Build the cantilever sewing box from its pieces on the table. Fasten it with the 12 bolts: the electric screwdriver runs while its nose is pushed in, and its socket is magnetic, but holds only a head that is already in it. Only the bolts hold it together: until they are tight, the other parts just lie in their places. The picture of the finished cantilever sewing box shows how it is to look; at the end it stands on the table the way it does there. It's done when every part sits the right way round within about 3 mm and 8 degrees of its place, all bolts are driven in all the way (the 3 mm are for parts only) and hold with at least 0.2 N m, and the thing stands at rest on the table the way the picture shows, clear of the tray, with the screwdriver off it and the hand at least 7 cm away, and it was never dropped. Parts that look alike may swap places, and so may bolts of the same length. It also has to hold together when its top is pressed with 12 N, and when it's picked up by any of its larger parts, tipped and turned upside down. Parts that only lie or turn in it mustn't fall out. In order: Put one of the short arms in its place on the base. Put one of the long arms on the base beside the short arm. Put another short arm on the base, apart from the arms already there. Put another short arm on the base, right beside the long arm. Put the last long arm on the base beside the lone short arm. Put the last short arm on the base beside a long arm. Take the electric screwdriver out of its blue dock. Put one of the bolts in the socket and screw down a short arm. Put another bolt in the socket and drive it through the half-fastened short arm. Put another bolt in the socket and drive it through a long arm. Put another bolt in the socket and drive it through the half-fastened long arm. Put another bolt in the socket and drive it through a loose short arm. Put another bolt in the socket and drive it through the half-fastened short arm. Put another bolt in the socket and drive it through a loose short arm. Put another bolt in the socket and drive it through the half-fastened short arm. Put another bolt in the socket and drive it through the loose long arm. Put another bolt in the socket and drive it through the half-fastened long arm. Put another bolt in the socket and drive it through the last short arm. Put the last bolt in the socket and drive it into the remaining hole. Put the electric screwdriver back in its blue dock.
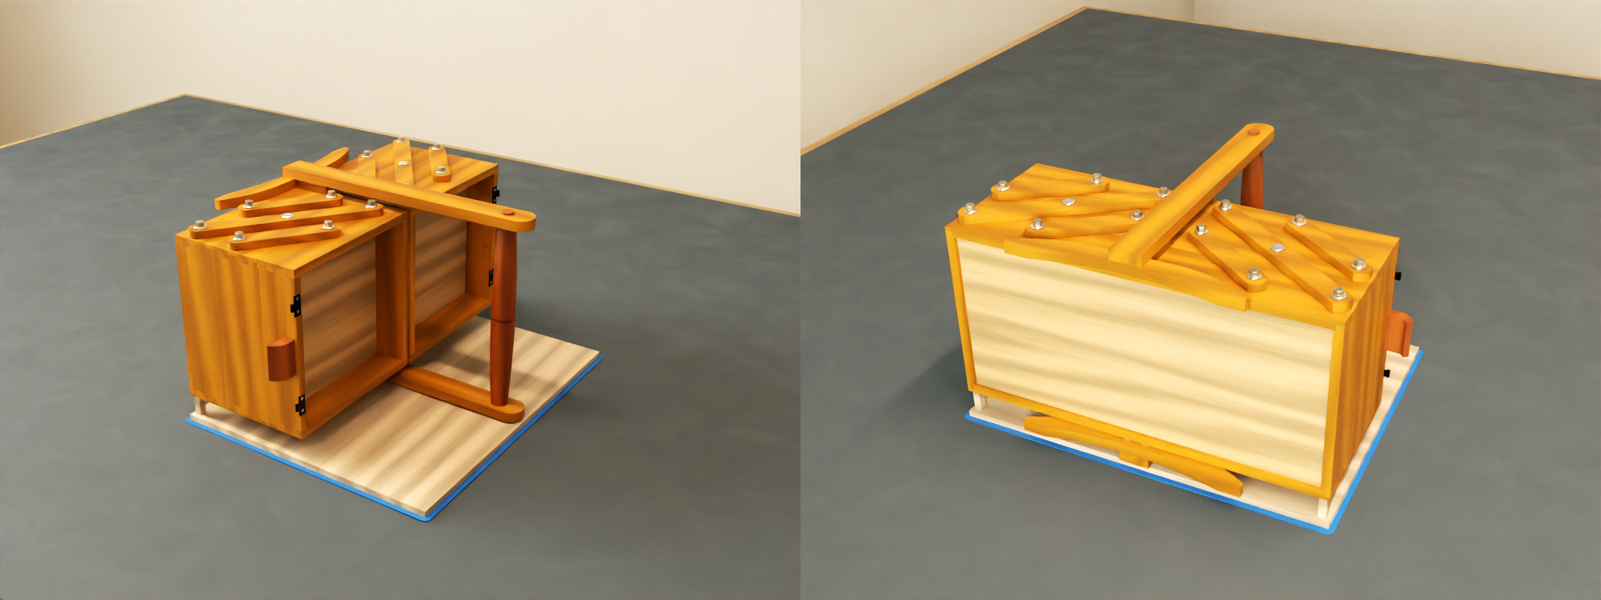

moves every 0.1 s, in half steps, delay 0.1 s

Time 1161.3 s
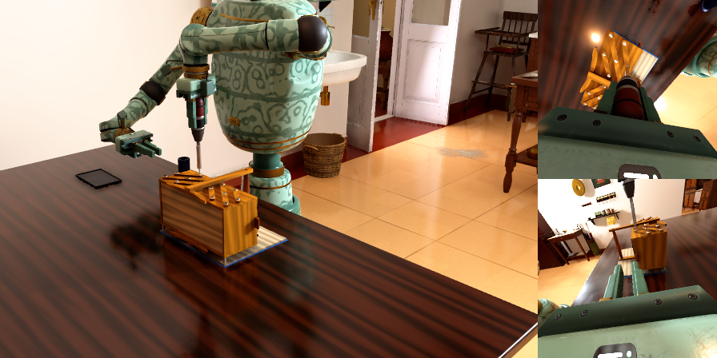C521 R414647690576513436435500424016e394624792 L451612645500600500550500587035e523550635

L502502501
L499502502
L499502502
L500500500
hold
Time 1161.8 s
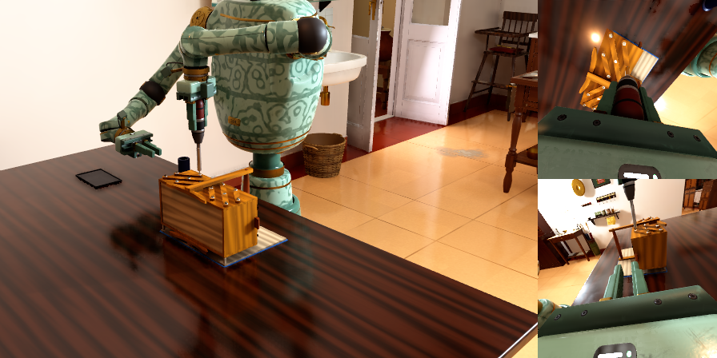C521 R414647690576513436435500424016e394624792 L451613645500600500550500587035e523551635

hold
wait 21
L501498503
L501500503
hold
L500500500
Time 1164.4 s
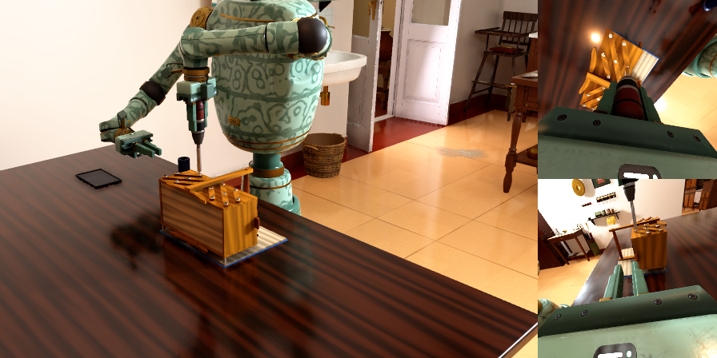C521 R414647690576513436435500424016e394624792 L451614645500600500550500587035e523551635

L500500500
L502500501
hold
hold
L501498503
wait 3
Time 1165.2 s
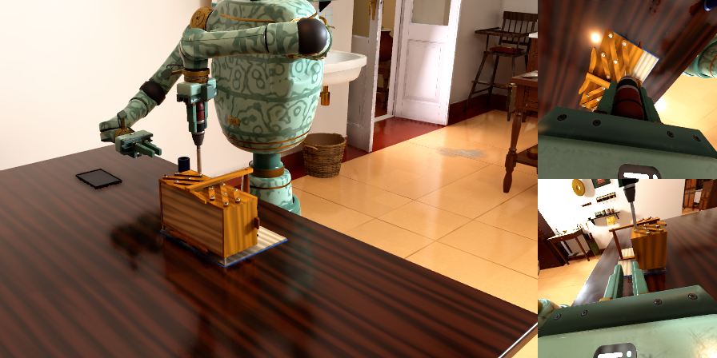C521 R414647690576513436435500424016e394624792 L451614645500600500550500587035e523551635

L500498500
hold
L501500503
L501504503
L502506501
L501510498
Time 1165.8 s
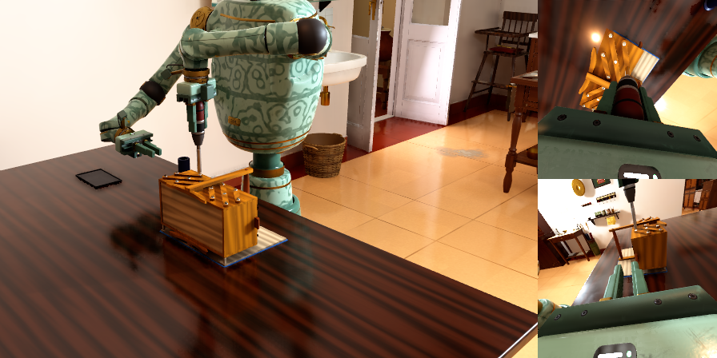C521 R414647690576513436435500424016e394624792 L451614645500600500550500587035e523551635

L501510498
L500510500
hold
hold
hold
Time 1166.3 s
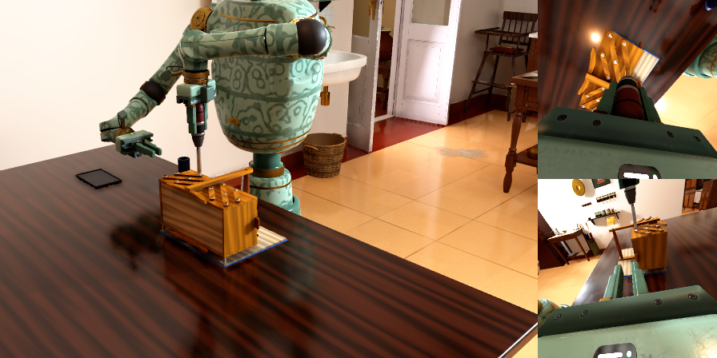C521 R414647690576512436435499424016e394624792 L451615645500600500550500587035e523552635

hold
hold
L500508500
hold
hold
